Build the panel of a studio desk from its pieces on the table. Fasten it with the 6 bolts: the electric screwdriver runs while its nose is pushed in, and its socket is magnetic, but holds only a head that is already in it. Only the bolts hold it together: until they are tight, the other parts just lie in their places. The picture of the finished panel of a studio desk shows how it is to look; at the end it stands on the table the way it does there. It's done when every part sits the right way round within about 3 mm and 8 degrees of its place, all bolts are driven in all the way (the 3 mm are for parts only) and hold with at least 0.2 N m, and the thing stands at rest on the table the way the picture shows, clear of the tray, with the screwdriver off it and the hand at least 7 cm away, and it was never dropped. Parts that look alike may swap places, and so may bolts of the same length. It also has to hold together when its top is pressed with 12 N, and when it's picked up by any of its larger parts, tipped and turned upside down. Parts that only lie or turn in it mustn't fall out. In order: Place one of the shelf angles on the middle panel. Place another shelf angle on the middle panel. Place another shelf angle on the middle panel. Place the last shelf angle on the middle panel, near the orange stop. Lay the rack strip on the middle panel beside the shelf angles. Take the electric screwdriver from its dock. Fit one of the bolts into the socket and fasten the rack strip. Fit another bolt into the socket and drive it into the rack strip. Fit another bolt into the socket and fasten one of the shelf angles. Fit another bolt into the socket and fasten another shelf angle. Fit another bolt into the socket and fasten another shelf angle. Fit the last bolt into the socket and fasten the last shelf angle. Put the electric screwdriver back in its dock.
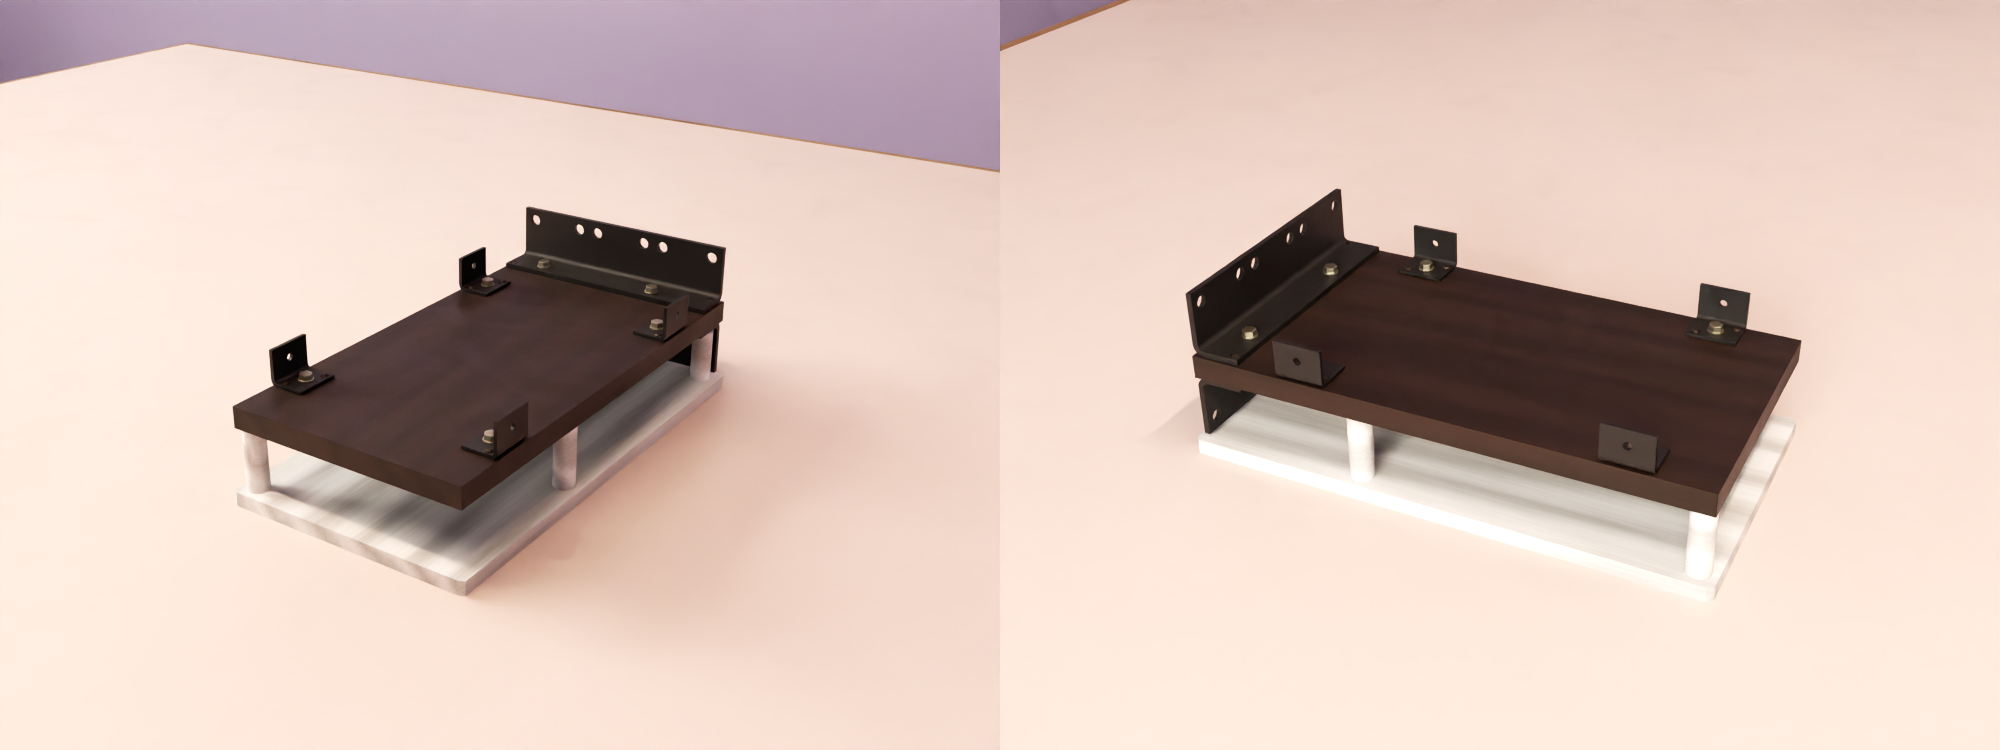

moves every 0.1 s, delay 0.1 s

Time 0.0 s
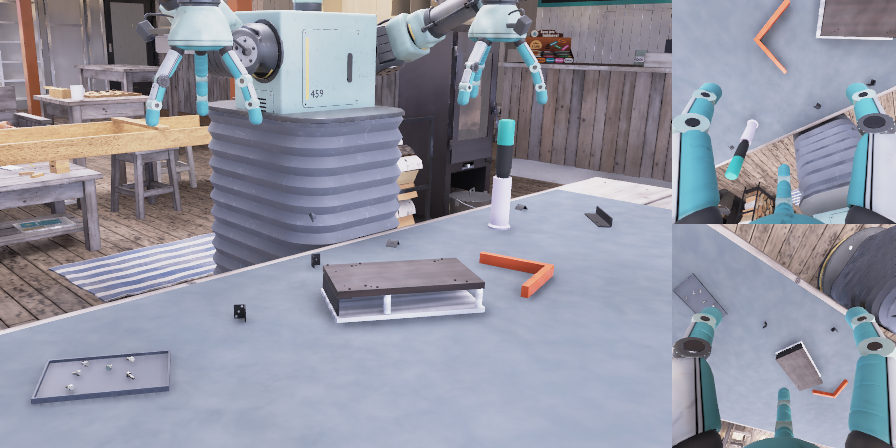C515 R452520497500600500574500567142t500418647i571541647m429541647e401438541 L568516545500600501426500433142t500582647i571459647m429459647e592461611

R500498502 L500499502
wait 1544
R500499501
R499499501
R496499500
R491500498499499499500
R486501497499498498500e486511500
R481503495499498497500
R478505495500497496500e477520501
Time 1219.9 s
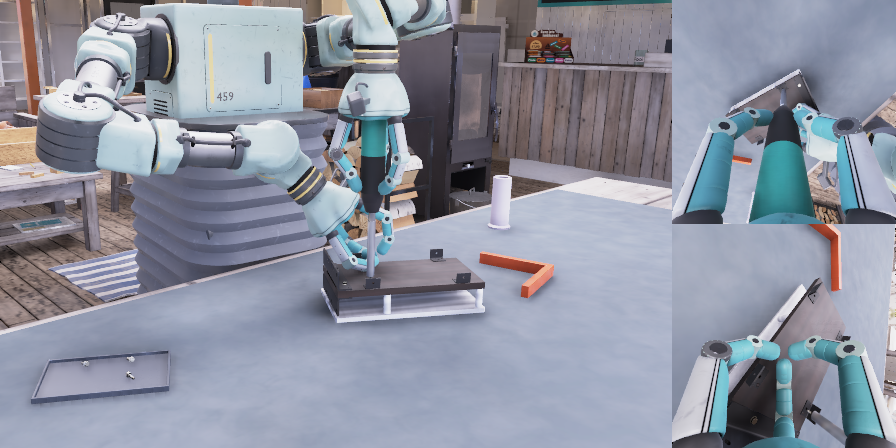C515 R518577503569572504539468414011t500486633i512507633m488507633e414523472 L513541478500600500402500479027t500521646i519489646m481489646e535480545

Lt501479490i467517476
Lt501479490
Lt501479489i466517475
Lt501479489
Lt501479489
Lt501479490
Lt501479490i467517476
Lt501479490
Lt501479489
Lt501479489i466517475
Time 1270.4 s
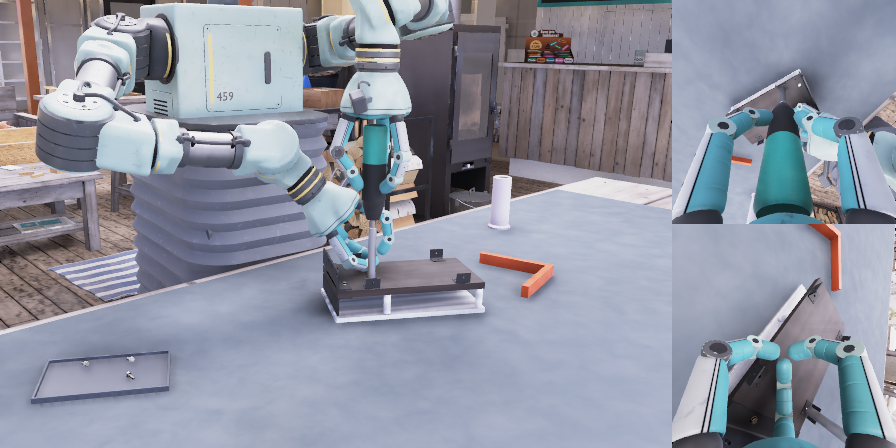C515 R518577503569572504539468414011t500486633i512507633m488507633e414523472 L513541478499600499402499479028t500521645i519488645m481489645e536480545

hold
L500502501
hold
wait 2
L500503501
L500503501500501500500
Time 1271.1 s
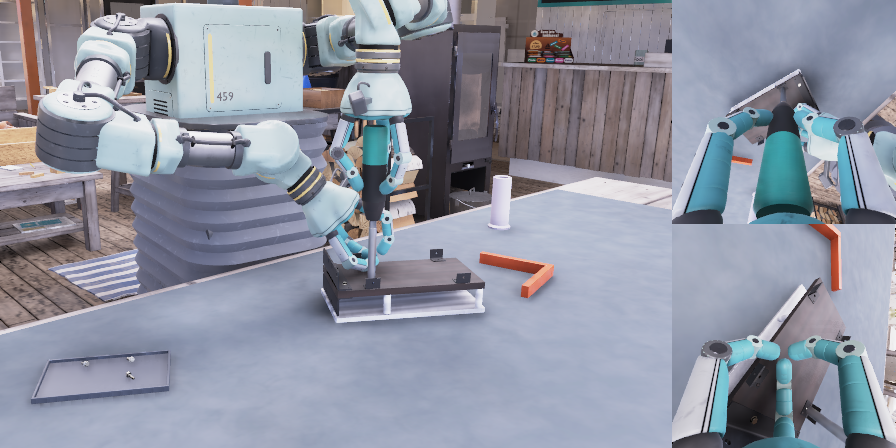C515 R518577503569572504539468414011t500486633i512507633m488507633e414523472 L513541478499600500402499480028t500521645i519488645m481489645e535480545

hold
hold
hold
L500503502
L500503502500501500500
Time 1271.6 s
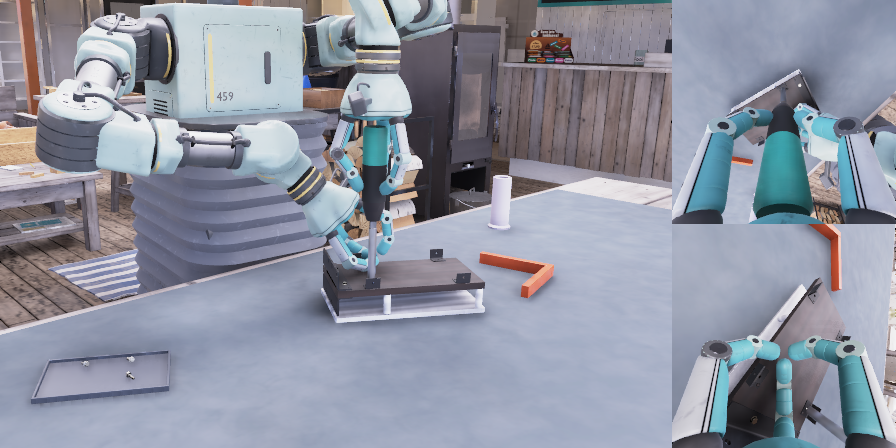C515 R518577503569572504539468414011t500486633i512507633m488507633e414523472 L513541478499600500402499480027t500521645i519488645m481489645e535480545

hold
hold
hold
hold
hold
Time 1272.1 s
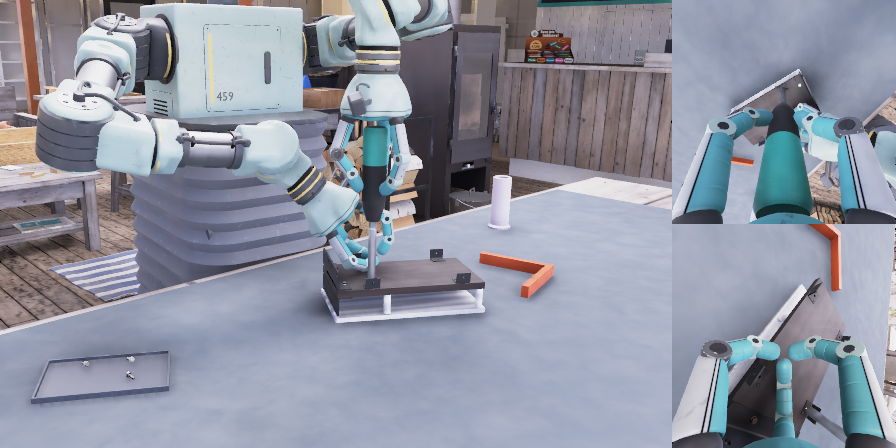C515 R518577503569572504539468414011t500486633i512507633m488507633e414523472 L513541478499600500402499481027t500521645i519488645m481489645e535480545

L500503501500501500500
hold
Rm489498503
L500503502m526514483
hold
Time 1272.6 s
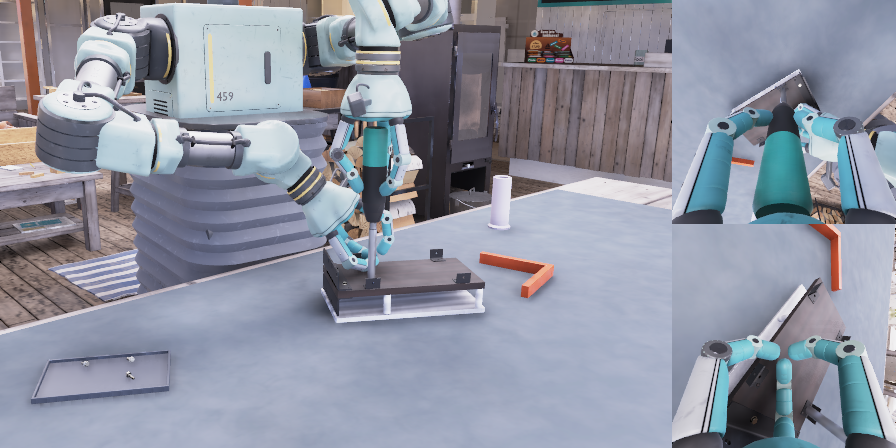C515 R518577503569572504539468414011t500486633i512507633m488507633e414523472 L513541478499600500402499482027t500521645i519488645m481489645e535480545

hold
L500502502500501500500
Lt500481491
Rm489498504
hold
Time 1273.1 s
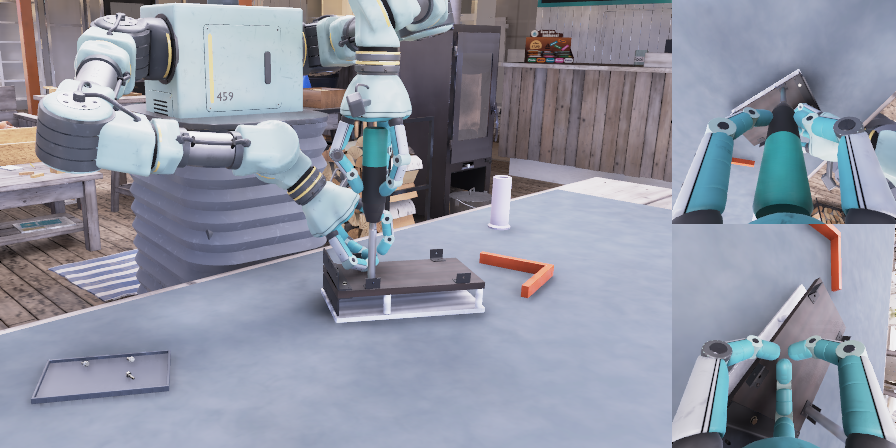C515 R518577503569572504539468414011t500486633i512507633m488507632e414523472 L513542478499600499402499483027t500521645i519488645m481489645e536481545

hold
hold
L500503501501501500500
hold
hold
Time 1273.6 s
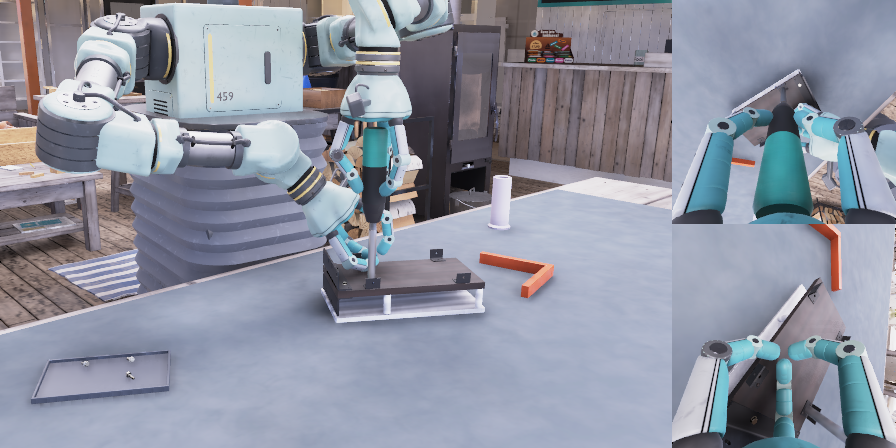C515 R518577503569572504539468414011t500486633i512507633m488507633e414523472 L513542478499600500401499483028t500521645i519488645m481489645e536481545

Lm527514484
hold
hold
L500503502500501500500i473514483
hold
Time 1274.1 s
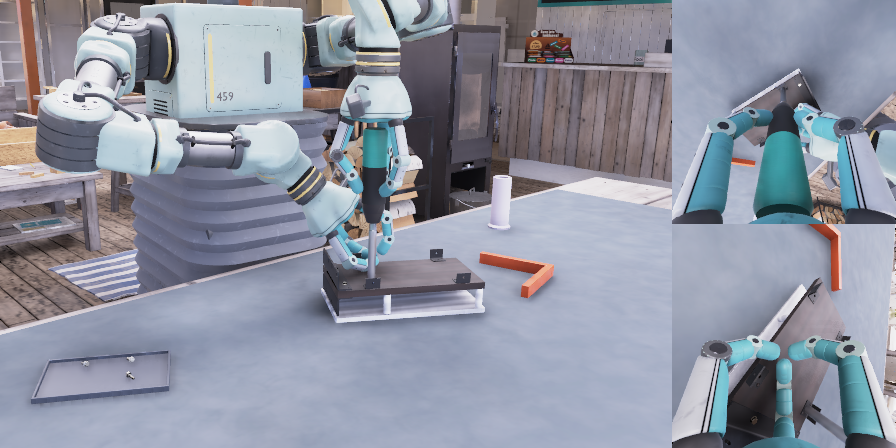C515 R518577503569572504539468414011t500486633i512507633m488507633e414523472 L513542478499600500401499483028t500521645i519488645m481489645e535481545

hold
hold
hold
Lt500481491i477517485m529510484
L500502501500501499500i480521485m530507484
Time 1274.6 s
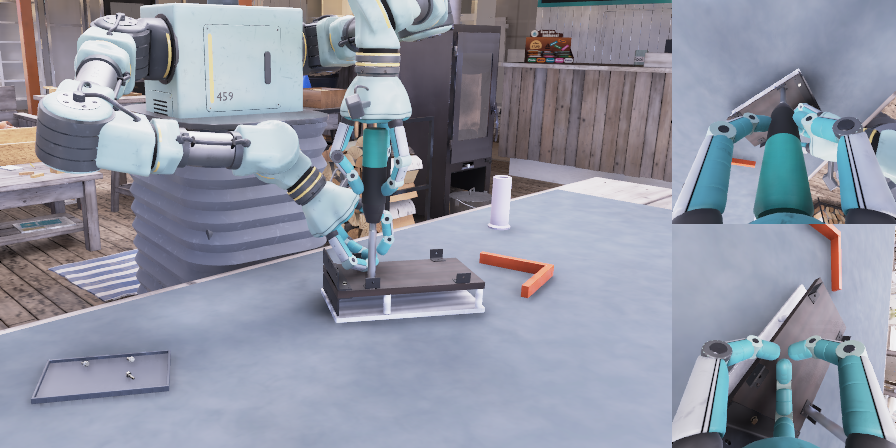C515 R518577503569572504539468414011t500486633i512507633m488507633e414523472 L513542478499600500401499484025t500520645i513484644m479495645e536481545

Li482523486m531505484
L500503502i484525486m532503484
R500499501500500500500 L500499501500500500500i487527485m535501483
Lt500480490i482524484
Li477521483m527508485
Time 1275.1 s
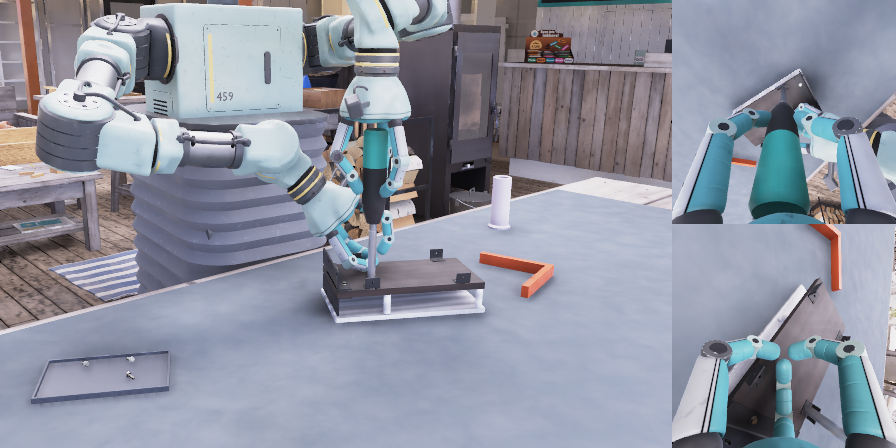C515 R518577503569572504539467414012t500486633i512507633m486506634e414523472 L513542478500600500401500484025t500520645i520488646m485490644e535481545

Rm493499503 Li472518482m521510487
Rm494499502 Li469515482m518511488
Rm495500502
Li469515482m518511488
Rm496500501 Li469515482m518512488
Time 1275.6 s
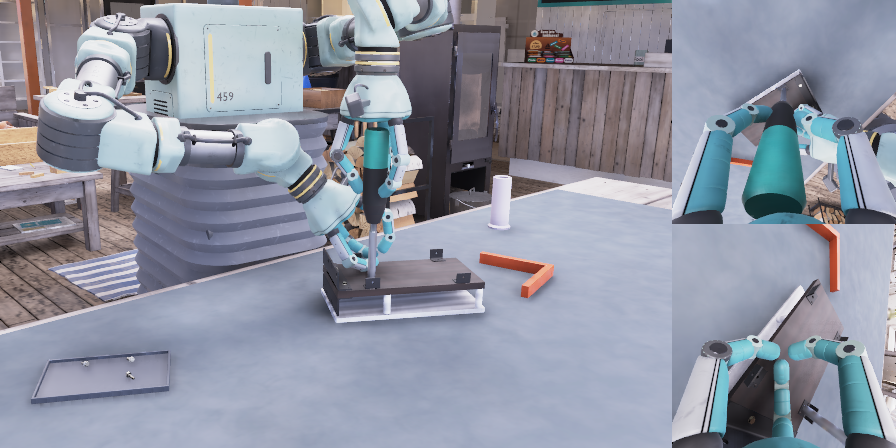C515 R518576503569572504539467414013t500486633i512507633m485505634e414523472 L513542477500600499401500484025t500520645i524490646m488489644e535480545

Rm497500501
R499504501m498501501 L500500504t500486493i475512487m512508492
R499508501m498501501 L499499506t500490496i480509491m508505496
R499509502m498501501 L499499506t501493497i484508494m505503498
R499508502m497501501 Lt501495498i488507495m504501498
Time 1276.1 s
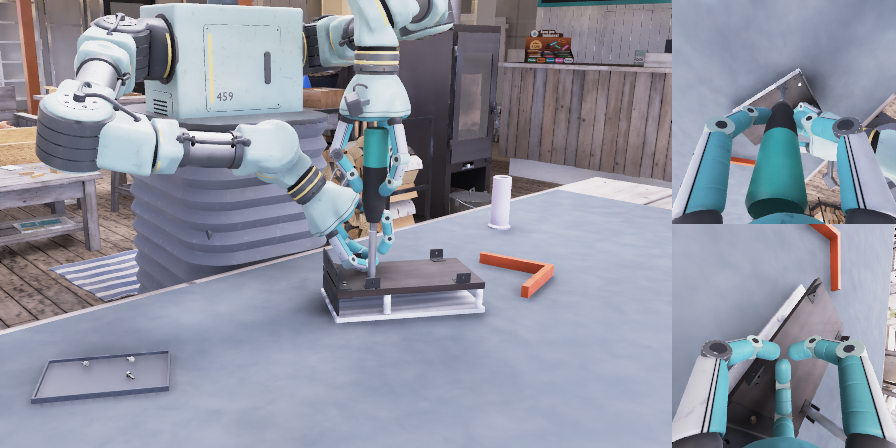C515 R518577502569572503539467414011t500486633i512507633m488506633e414523472 L513541478500600499401500484026t500520646i522488646m485490645e536480545

R500507502 Lt500497499i495504498m503501499
Lt500499499i501500500m501500499
L501500502t500501499i502500500m500499499
Rm493499504 Lt500502500i502499500m499499500
Rm492499504 Lt500502500i502499500m498499500
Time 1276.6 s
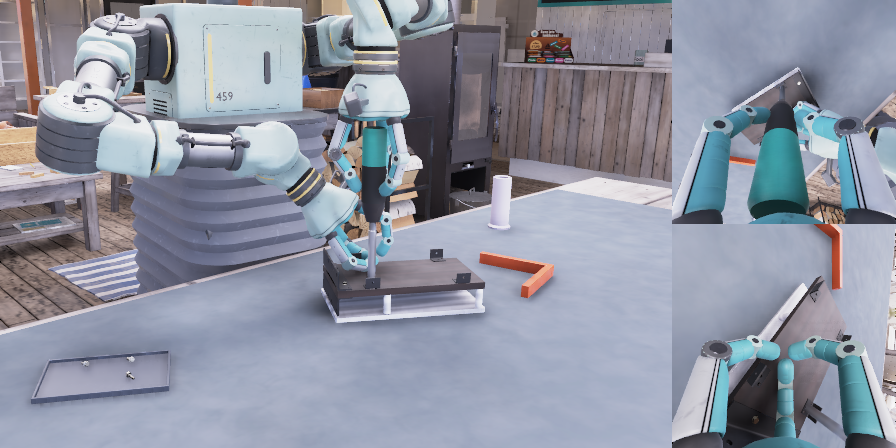C515 R517578502569572503539466414010t500486633i512507633m491508631e414524473 L513542479500600500401500484030t500522645i524487646m484489645e536480545

Lm499499500
Rm491499505 L501499501
Rm491498505 L501498500i498501500m497499500
Rm490498505 L501499499t500501500i497501500m496499501
L501501499
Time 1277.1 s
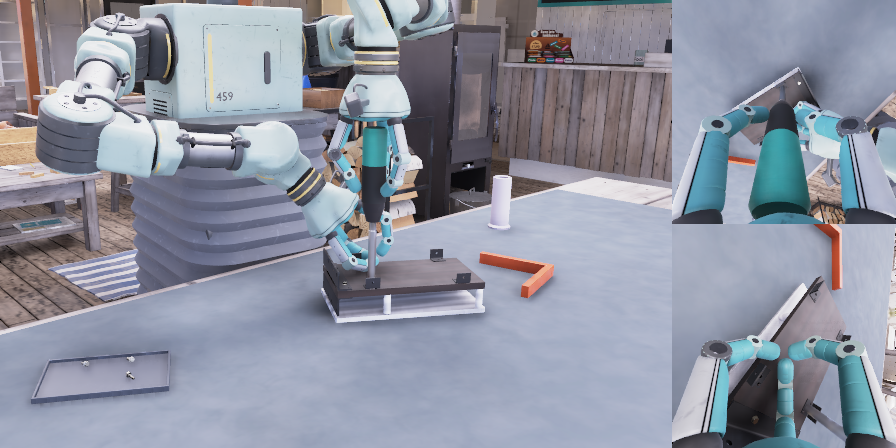C515 R517578502569572503539466414010t500486633i512507633m490507632e414524473 L513542479500600500401500484034t500524646i524487646m481488645e536480545

Rm490498504 L501504499t500501501
L501506500t500502501i501499501m498499501
Rm490498504 L500506501i501499500
Rm489498504 L500506501t500502500m498499500
L500505502m498500500
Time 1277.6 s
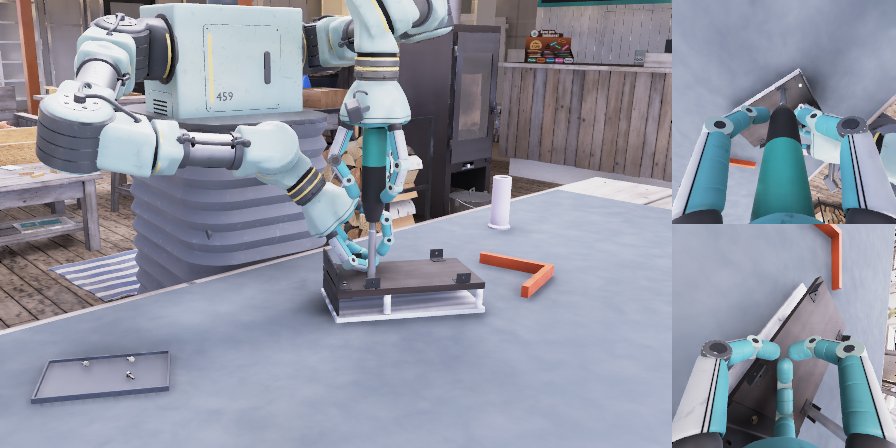C515 R518577502569572503539466414011t500486633i512507633m490507632e414524472 L513544478500600500401500484037t500526647i523487646m478486646e536481545

Lm498500500
hold
Rm489498504 L501501501
Lt500496500i497502500m504502500
hold
Lt500496500i497502500
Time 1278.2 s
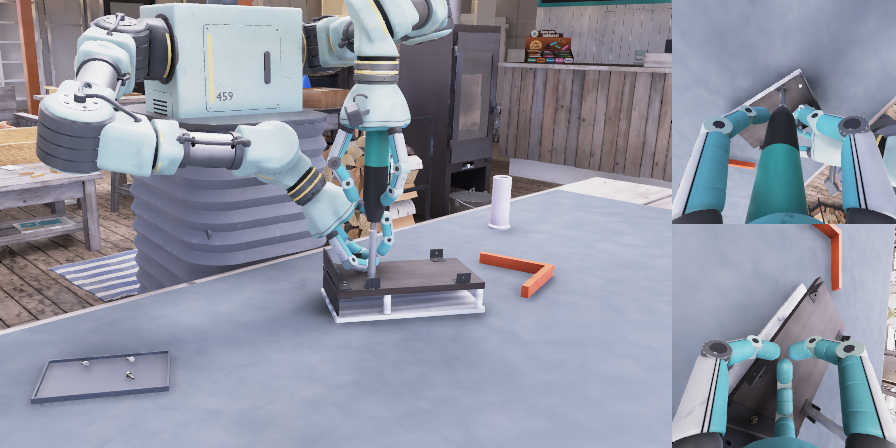C515 R518577502569572503539466414011t500486633i512507633m489507633e414524472 L513545478500600500401500484038t500527646i523487646m477487646e536482545

Lt500496500i501499500m499500500
Rm489497504 Lt500496500i501499500
Rm488497504 Lt500496500
Lt500499500i499500500m501500500
Lt500498499i495503499m505503499
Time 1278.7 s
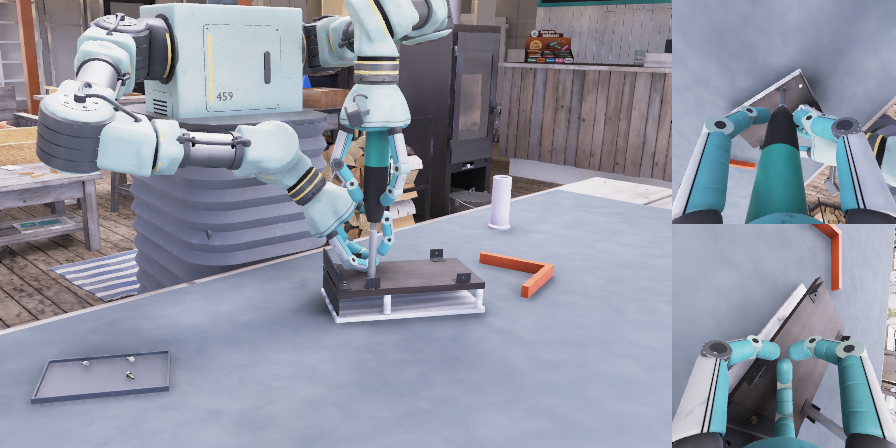C515 R518577502569572503539466414011t500486633i512507633m489507633e414524472 L513545478500600500401500484033t500521647i523487646m477487647e536482545

hold
Lt500497499
hold
hold
Rm488498505
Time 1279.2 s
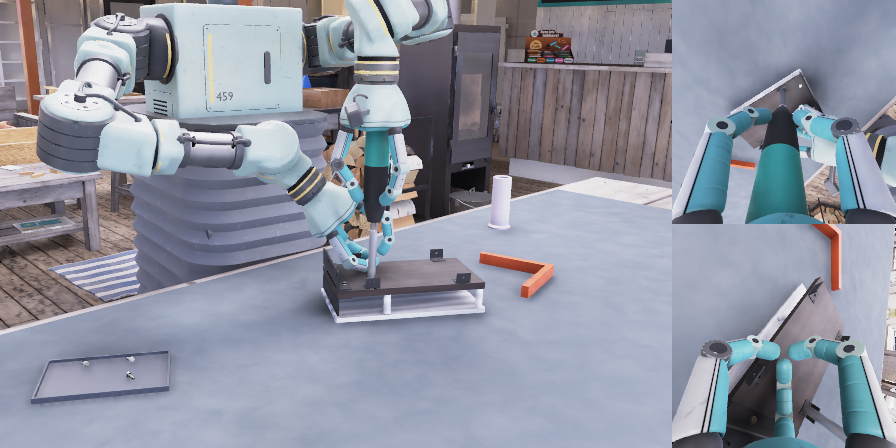C515 R518577502569572503539466414011t500486633i512507633m488507633e414523472 L513545478500600500401500484031t500520647i521488647m478488647e536482545

hold
hold
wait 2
Rm489497504
L499500501
L497499501
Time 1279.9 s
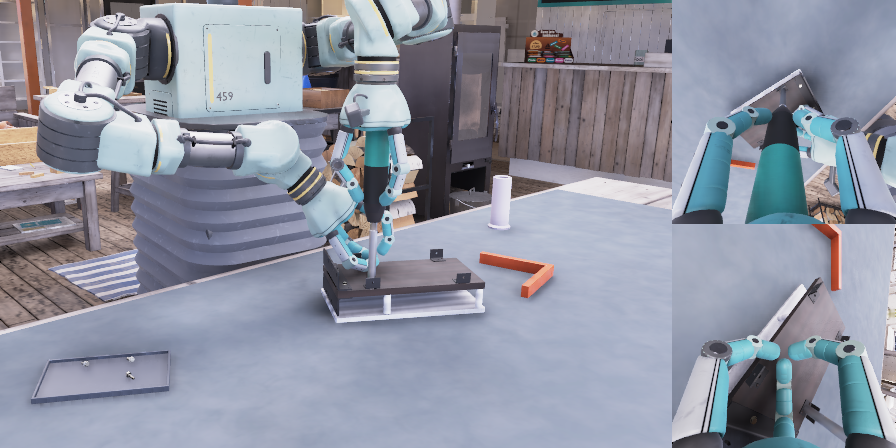C515 R518577502569572503539466414011t500486633i512507633m488507633e414523472 L513545478500600500401500484031t500520647i521488647m478488647e536482545

Rm489497503 L497498501
Lm504503498
L499499502t500499499i498502499m502502499
Lt500501500i500501500m500501500
Lt500502500i501499500m499499500
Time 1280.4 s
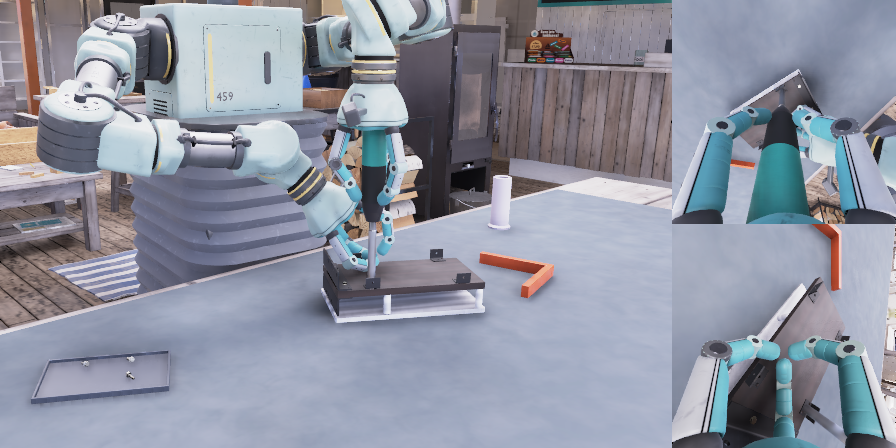C515 R518577502569572503539466414011t500486633i512507633m488506633e414523472 L512544478500600500401500484031t500520646i522487647m478488647e535482545

Lt500503500i502499500m497499500
Rm489498504 Lt500504500i503498500m496498500
Lm497499500
Lt500504500i501499500m500499500
Li499500500m501500500
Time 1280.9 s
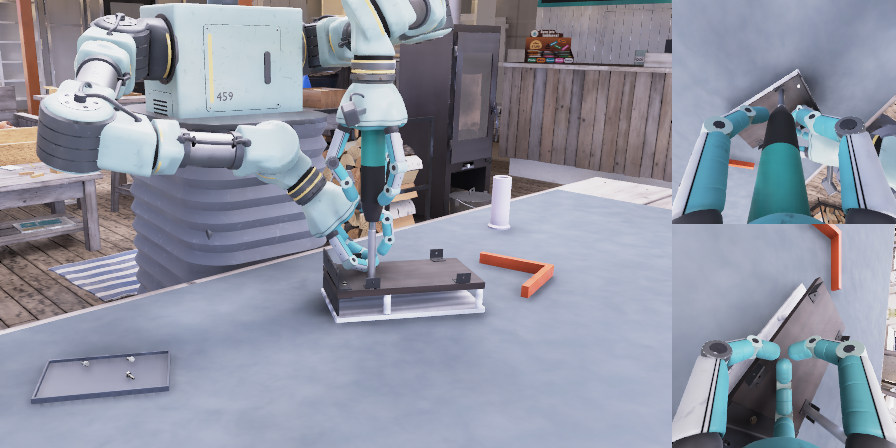C515 R518577502569572503539466414011t500486633i512507633m488507633e414523472 L512544478500600500401500484039t500525647i525486647m475486647e536482545

L501499501
L503499501
L504498501t500498500i497502499m504502499
L504498501t500496499i496503498m505503498
L503499501i496503498
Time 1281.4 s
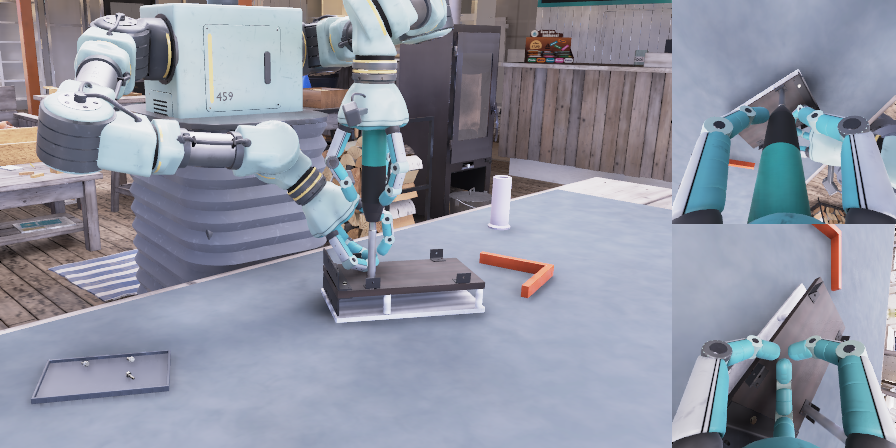C515 R518577502569572503539466414011t500486633i512507633m488507633e414523472 L513544478500600500401500484039t500527646i523486647m476486647e536482545

L502500501t500501500i501500500m499500500
L502501501t500504501i503498501m496498501
L501501501i504497502
L501501501i502498501
Lm499499500
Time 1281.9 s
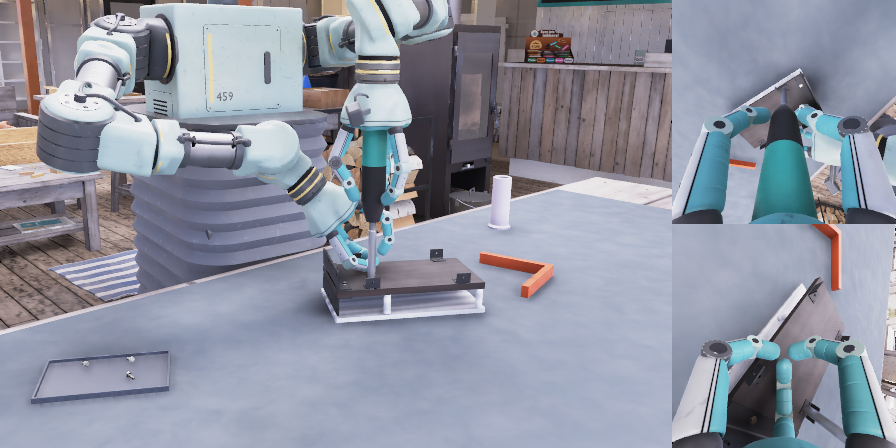C515 R518577502569572503539466414011t500486633i512507633m488507633e414523472 L514544478500600500401500484039t500527647i524486646m476487646e536482545

Lt500495500i495503500m504502500
hold
Lt500494500i495503500
Lt500499499i495503499m504502500
Lt500500499i499501499m504502500
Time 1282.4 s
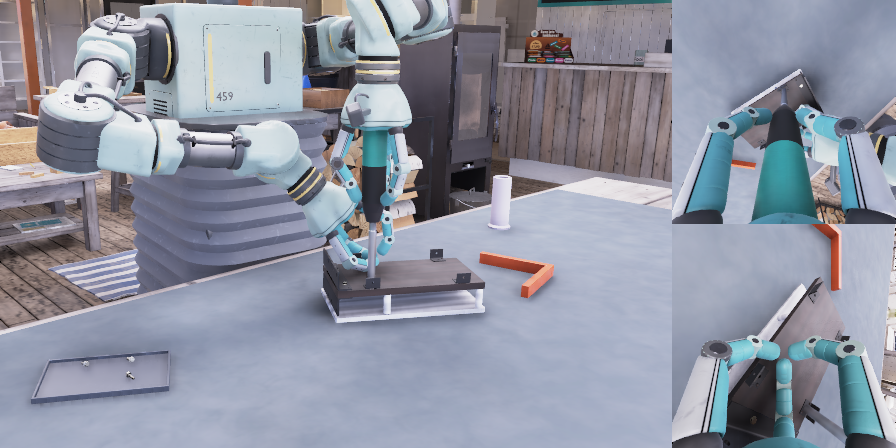C515 R518577502569572503539466414011t500486633i512507633m488507633e414523472 L514544478500600500401500484033t500524647i521488647m479488646e536482545

Lt500498499i498501499m501500500
Lt500494498i494503497m503502498
Lt500494499i494504498
hold
Lm503502499
hold
hold
hold
hold
hold
Rm489499504
hold
hold
hold
hold
hold
hold
hold
hold
hold
hold
hold
hold
Rm489498504
hold
hold
hold
hold
Lm504503498
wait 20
Li495504498
hold
hold
Lm503503499
hold
hold
hold
hold
hold
hold
hold
hold
hold
Lm504502498
hold
hold
Rm490498503
hold
hold
Lm503503499
hold
Rm489499504
hold
hold
hold
hold
hold
hold
Rm489498505
hold
hold
hold
hold
hold
Rm490498504
hold
hold
Rm490498503 Li496504498
hold
hold
hold
Lm504502498
hold
hold
hold
Li495503498
hold
hold
Lm503503499
Rm489498504
hold
hold
hold
hold
hold
hold
hold
Rm489499504
hold
hold
hold
hold
hold
hold
hold
hold
hold
hold
hold
hold
Rm489498504 Lm504502498
Li496504498
hold
hold
hold
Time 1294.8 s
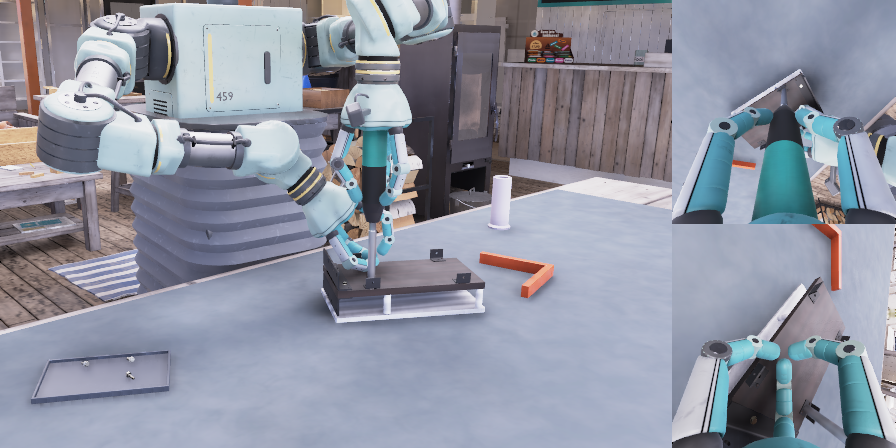C515 R518577502569572503539466414011t500486633i512507633m488507633e414523472 L514545478500600500401500484030t500524647i520489647m480489646e536482545

hold
hold
hold
Lm503503499
Li495503498
hold
hold
hold
hold
hold
hold
hold
hold
Li496503498
hold
hold
hold
hold
hold
hold
hold
hold
hold
hold
hold
hold
hold
Lm504502498
hold
hold
hold
hold
hold
hold
hold
hold
Lt500495498m503503499
hold
hold
hold
hold
hold
hold
hold
hold
hold
hold
hold
hold
hold
hold
hold
hold
Lm504502498
hold
hold
hold
hold
hold
hold
hold
hold
hold
hold
hold
Lm503503499
hold
hold
hold
hold
hold
hold
hold
hold
hold
hold
hold
hold
hold
hold
hold
hold
hold
hold
hold
hold
Lm504502498
hold
hold
hold
hold
hold
hold
hold
hold
hold
hold
hold
Lm503503499
hold
hold
hold
Li495503498m504503498
hold
hold
hold
hold
hold
hold
hold
hold
hold
hold
hold
hold
hold
hold
hold
hold
hold
hold
hold
hold
hold
Lm504502499
hold
hold
hold
hold
hold
hold
hold
hold
hold
hold
hold
hold
hold
hold
hold
hold
hold
hold
hold
hold
Lm503503498
hold
hold
hold
hold
hold
hold
hold
hold
hold
hold
hold
hold
hold
hold
hold
hold
hold
hold
hold
hold
Lm504502499
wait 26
Lm503503498
hold
hold
hold
hold
hold
hold
hold
hold
hold
hold
hold
hold
hold
hold
hold
hold
hold
hold
Lm504502499
hold
hold
hold
hold
hold
hold
hold
hold
hold
hold
hold
hold
hold
hold
hold
hold
hold
hold
hold
hold
Lm503503498
hold
hold
hold
hold
hold
hold
hold
hold
hold
hold
hold
hold
hold
hold
hold
hold
hold
hold
hold
Lm504502499
hold
hold
hold
Li496504499
hold
hold
hold
hold
hold
Li495503498
hold
hold
hold
hold
hold
Lm503503498
hold
hold
hold
hold
hold
hold
hold
hold
hold
hold
hold
hold
hold
Lm503502499
hold
hold
hold
hold
hold
hold
hold
hold
hold
hold
hold
hold
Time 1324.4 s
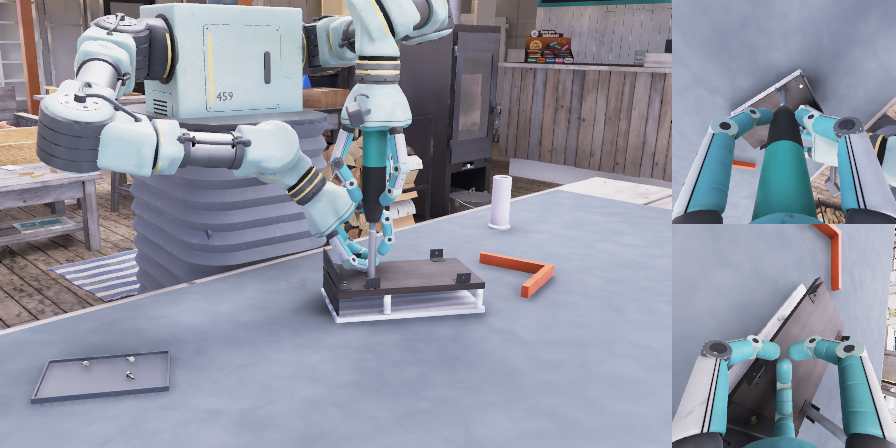C515 R518577502569572503539466414011t500486633i512507633m488507633e414523472 L514545478500600500401499484029t500523646i519489646m481489646e536482545

hold
hold
Lt500496499
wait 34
Lt500495498
hold
hold
hold
hold
hold
Li495504497
hold
hold
hold
hold
hold
hold
hold
hold
hold
hold
hold
Lt500494498i493504497m505503498
Lt500487494i484510492m514509493
Lt500478489i474516484m524515485
Lt500473485i468519477m530518479
hold
L501497502
L500493502
L500485502
L500475502
L500472502
Rt500498500i502501500m487499504 L500476502
R499502502 L500485502
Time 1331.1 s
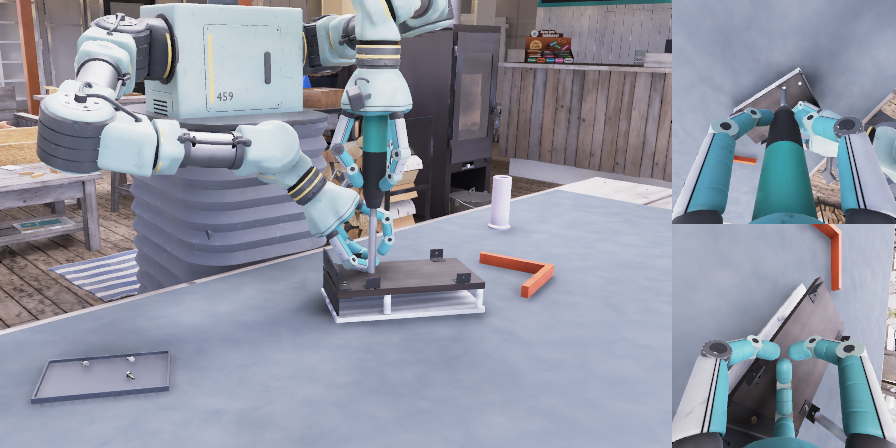C515 R518577502569572503539466414011t500486633i512507633m488507633e414523472 L514538478500600500401500484027t500522646i518489646m481489645e535478545

R499496502t500498500i502501500m487499503
R498486501m487499503
R495475500 Lm529518480
R486466498502502501500m494499501
R476463494504504503500m507502498
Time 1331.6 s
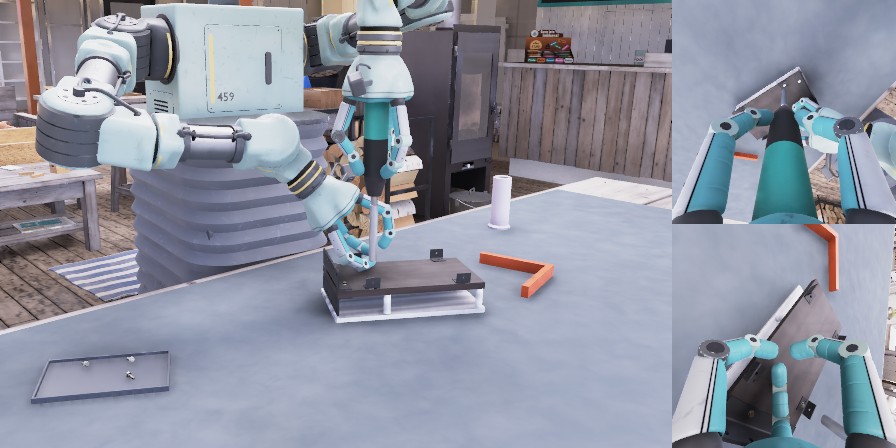C515 R517574502569572504539467414021t500484633i514508633m477506635e414521472 L514535478500600500401500484027t500522646i518489646m481489645e535476546

R464472485509509507500m510502497
R457485475515515511500
R453496469518520515500m505500498
R452500466519523517500t500501500i499499500m503500499
R452499467518524518500t500502499i497498499m503499499
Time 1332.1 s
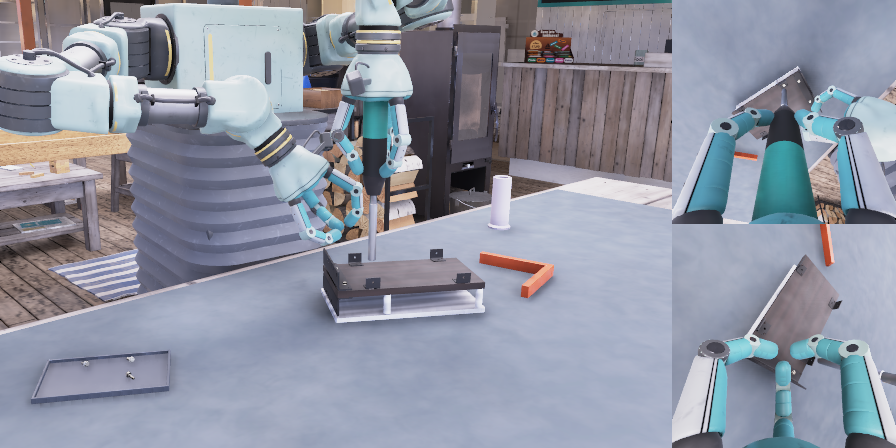C515 R501564494560579505526486405017t500484633i514508633m485508633e400510469 L514535478500600500401500484027t500522646i518489646m481489645e535476546

R451499468517525518500t500504498i495497497m505498497
R452499468515526518500t500501500i500500501m501500500
R452501466514526518500i501501501m500500501
R453502465512527519500
R454502465511527519500
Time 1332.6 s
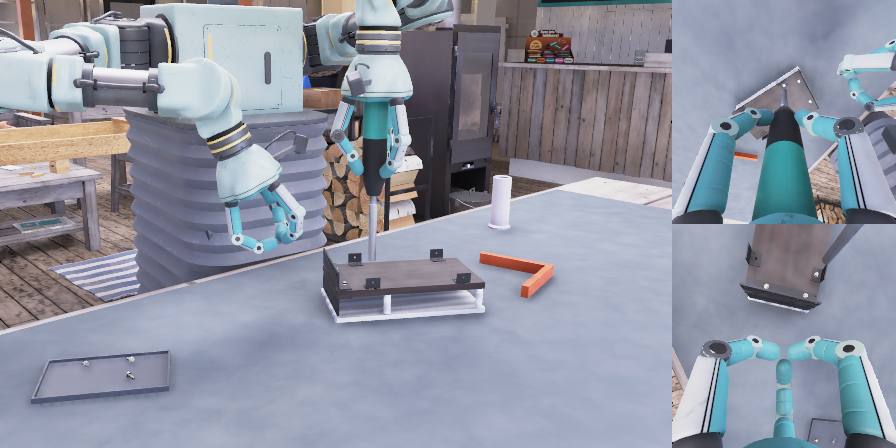C515 R479565479540592508487514402011t500486632i512507632m488507632e386504470 L514535478500600500401500484027t500522646i518489646m481489645e535476546

R454502466510528519500
R453502466508528519500
R452502466507529519500
R451502466505529519500t500501500i499499500m501500500
R450502466504529519500
